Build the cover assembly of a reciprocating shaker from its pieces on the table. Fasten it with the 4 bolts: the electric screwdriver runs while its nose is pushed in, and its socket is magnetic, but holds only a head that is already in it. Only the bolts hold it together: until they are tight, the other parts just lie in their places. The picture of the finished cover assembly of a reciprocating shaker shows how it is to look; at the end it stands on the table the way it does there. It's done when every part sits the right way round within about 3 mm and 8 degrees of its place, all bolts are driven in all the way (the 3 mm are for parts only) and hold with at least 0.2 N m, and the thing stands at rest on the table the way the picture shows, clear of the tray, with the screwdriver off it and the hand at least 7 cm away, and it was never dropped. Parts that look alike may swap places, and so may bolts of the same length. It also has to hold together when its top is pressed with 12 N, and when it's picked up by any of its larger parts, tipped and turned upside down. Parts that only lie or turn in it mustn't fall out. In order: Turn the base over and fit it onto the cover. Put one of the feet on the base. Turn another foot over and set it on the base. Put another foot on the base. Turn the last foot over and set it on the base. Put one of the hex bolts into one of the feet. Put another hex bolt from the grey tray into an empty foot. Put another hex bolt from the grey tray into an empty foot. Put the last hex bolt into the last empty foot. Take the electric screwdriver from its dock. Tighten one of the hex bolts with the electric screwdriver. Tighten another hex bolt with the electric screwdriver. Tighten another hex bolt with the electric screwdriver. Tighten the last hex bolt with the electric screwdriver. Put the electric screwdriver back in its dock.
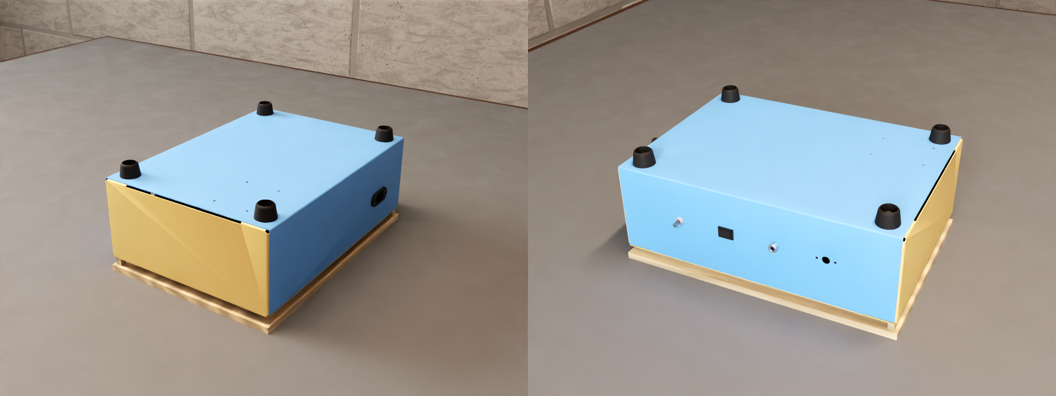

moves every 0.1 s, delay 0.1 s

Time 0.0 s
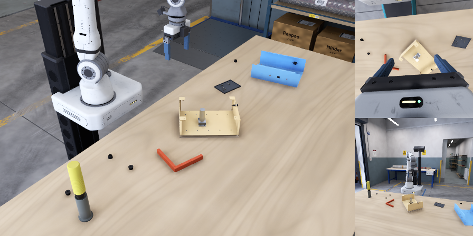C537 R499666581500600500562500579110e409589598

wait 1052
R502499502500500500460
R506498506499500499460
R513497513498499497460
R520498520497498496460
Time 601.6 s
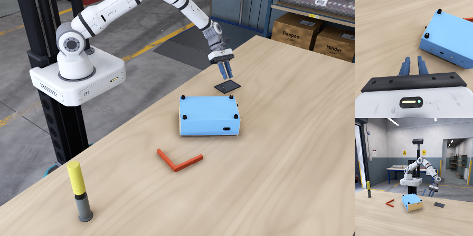C537 R558712612530573439415491448020e472610626

R498516530516496510500
R498518529516496510500
R497518530517497510500
R498519530517497510500
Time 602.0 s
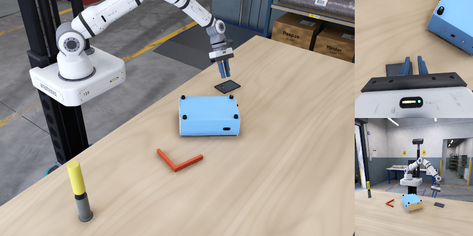C537 R557719624522588458419492442020e472611627

R499519529517496509500
R499522527516496509500
R499523524516496509500
R499524520515497509500
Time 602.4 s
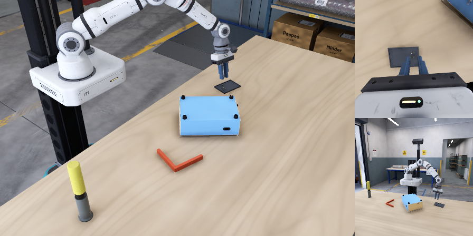C537 R556726635512597478423496437020e475617626

R499523516513497508500
R499522510510498506500
R499518506507498504500
R500513502
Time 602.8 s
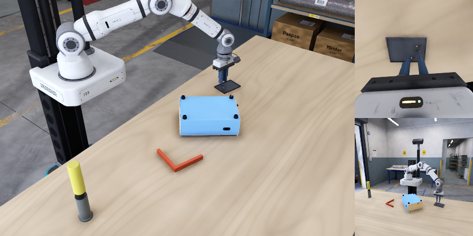C537 R556737642501600498426499433020e480626624

R501508501502500500500
hold
hold
hold
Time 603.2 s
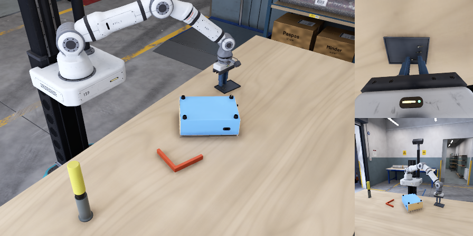C537 R556740642500600500426500433020e481629624

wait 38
R500501500500501500500
R500503500500502500500
R500506500500503500500
R500507500500503500500
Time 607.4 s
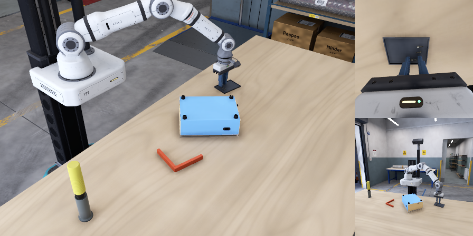C537 R556741642500600500425500434020e481630624

R500506500500502500500
R500504500
hold
R500501500500500500490
hold
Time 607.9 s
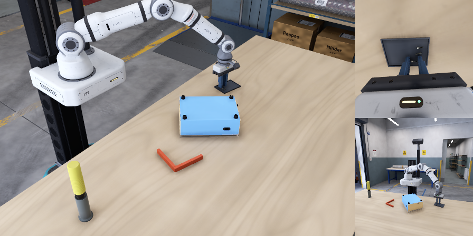C537 R556742642500600500423500436020e481631624

hold
hold
hold
R500501500500500500493
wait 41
R500499500500501500500
R500497500500502500500
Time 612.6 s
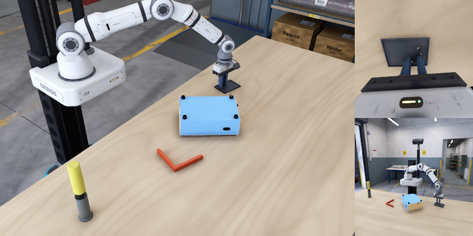C537 R556742642500600500423500436016e481631624

R500495500500505500500
R500494500500508500500
R501495499500513500500
R502497499500517500500
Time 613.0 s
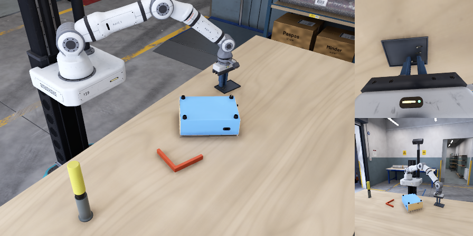C537 R556741642500600500419500441016e481630624

R502499499500519500500
R501500500500519500500
R501500500500519500500
R502500500500520500500
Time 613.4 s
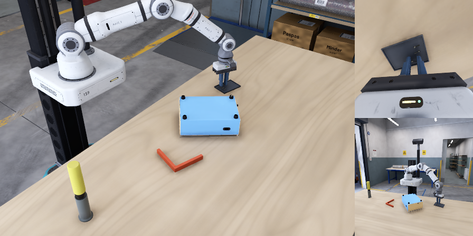C537 R557740642500600500407500464016e481630623

R502500500500520500500
R502500500500519500500
R502500500500518500500
R502501500500516501500
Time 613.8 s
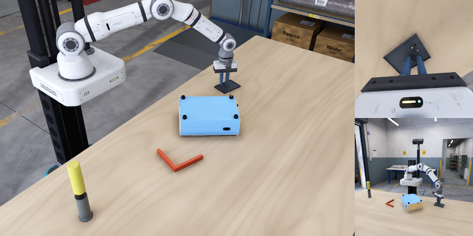C537 R558740642500600500400500491016e481631623

R501504500500512500500
R500506500500507500500
R499505500
R500503500
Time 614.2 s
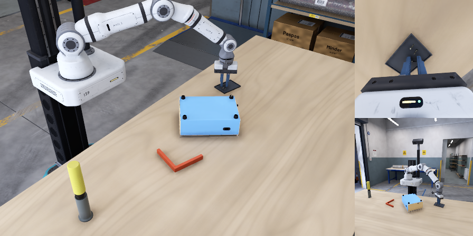C537 R558742642500600500400500509016e482633623

hold
R500501500500500500515
R500501500500500500505
hold
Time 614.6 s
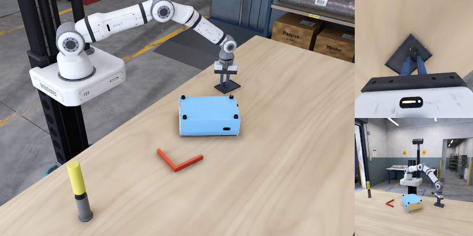C537 R558742642500600500400500509016e482634623

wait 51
R500500500
R500499500
R501497500500499500500
R501495501500496500500
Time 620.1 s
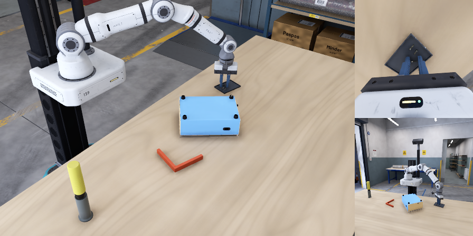C537 R558742642500600500400500509021e482634623

R500494501500493500491
R500495500500489500500
R501496499500486500500
R502497499500483500500
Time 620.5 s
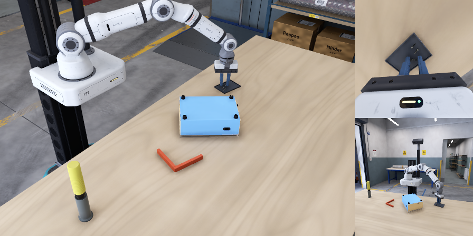C537 R558740642500600500400500497016e482632623

R502498500500482500500
R502499500500482500500
R502499500500482500500
R502499499500481500500
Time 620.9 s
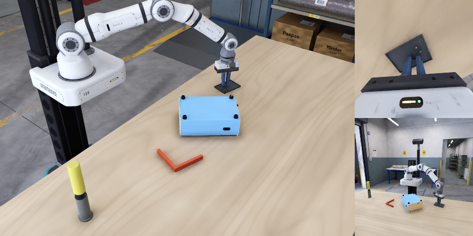C537 R559740642500600500404500472012e482633623

R501499499500481500500
R501500500500482500500
R501500500500482500500
R501500500500482500500
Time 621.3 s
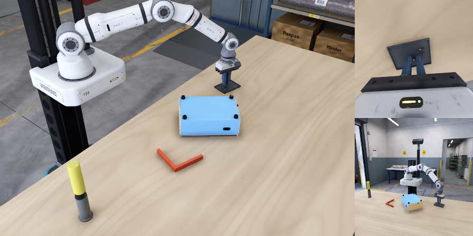C537 R560739642500600500413500450012e482634623

R501499500500482499500
R501500500500482499500
R501500501500481500500
R502500501500481500500
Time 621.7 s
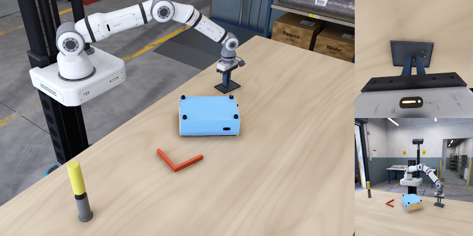C537 R560739642500600500429500430012e482634623

R502500500500482500500
R502500500500482500500
R501500500500482500500
R502500501500484500500
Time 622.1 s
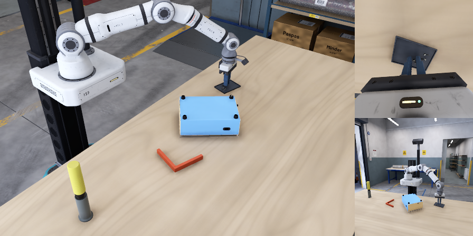C537 R561739642500600500453500412012e482635623

R501499501500487500500
R500500501500491500500
R499500500500494500500
hold
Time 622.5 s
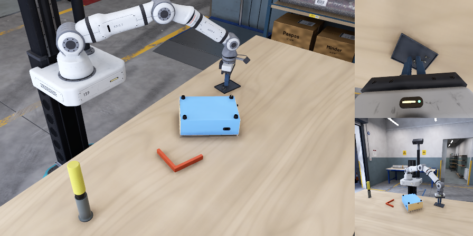C537 R561740642500600500468500405012e482636623

hold
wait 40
R500501500
R500504500
R500506500
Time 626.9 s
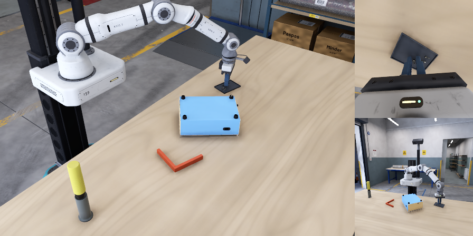C537 R561740642500600500470500405012e482636623

R500507501
R499505501
R499504501
hold
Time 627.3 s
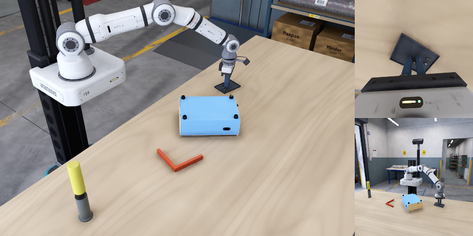C537 R561742642500600500470500405012e483637623

hold
R500501500500500500489
hold
hold
hold
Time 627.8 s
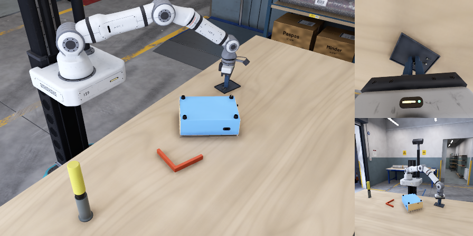C537 R561742643500600500470500405007e483637624

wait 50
R499500499
R499498499
R499494498499500499500
R498487497497502497500
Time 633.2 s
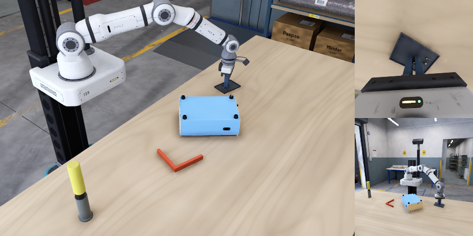C537 R561742642500600500470500405006e483637623

R495480494495504495500
R491475489493505493500
R487473484491507491500
R483473481490508489500
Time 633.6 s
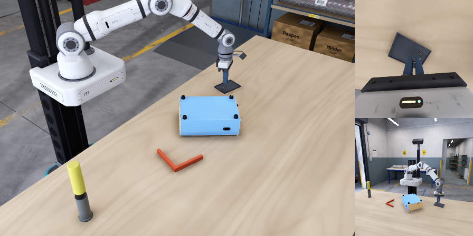C537 R559735640506600494465496406006e480626624

R481474479489508488500
R480477477489508488500
R479480477490508489500
R479483478490508489500
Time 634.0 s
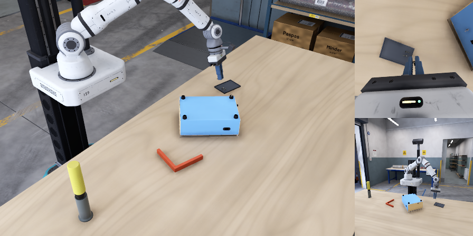C537 R551724630523594476452489413006e471609624

R479484479490508489500
R480485479490508490500
R482485477490509490500
R481485475490509489500
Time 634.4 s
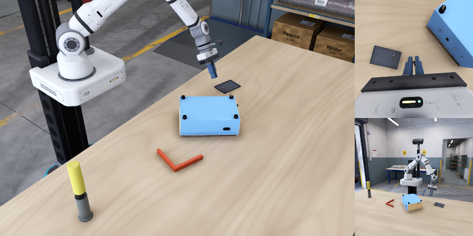C537 R542717621533586461441486420006e465599625

R479486475490509488500
R477486475489509488500
R477486474489509488500
R475486473488509487500
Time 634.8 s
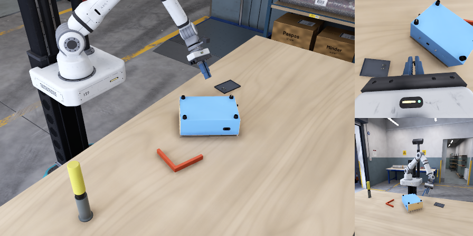C537 R535712612540575447431486429006e460593626

R473487473488510487500
R472488472488510487500
R473489471489510487500
R474490470489509487500
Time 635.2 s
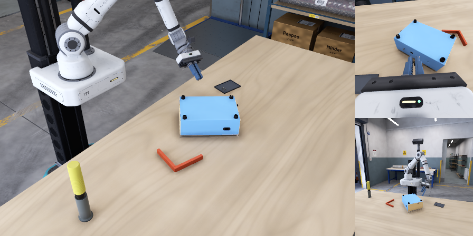C537 R523706600544554429419490442006e458591627

R474492471488510487500
R474496471488510487500
R475500472488509488500
R478505475490508489500
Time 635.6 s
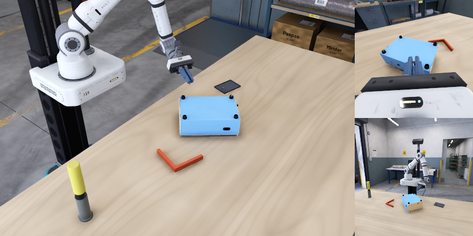C537 R512704588542534416411498454006e460594627

R482509480491507490500
R488513486493506493500
R493515491495504495500
R496514495
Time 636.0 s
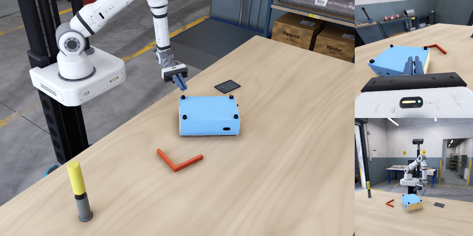C537 R506708580538519409407505462006e467604628

R498511498
R500507500
R501504501
R501502501
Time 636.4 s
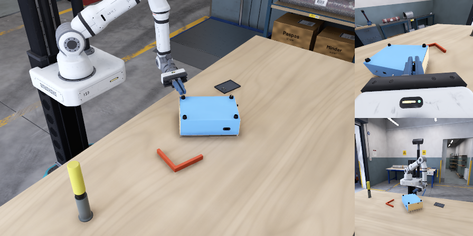C537 R505712580537517409407506463006e471609629

R500501501
hold
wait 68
R500501500
R500502500
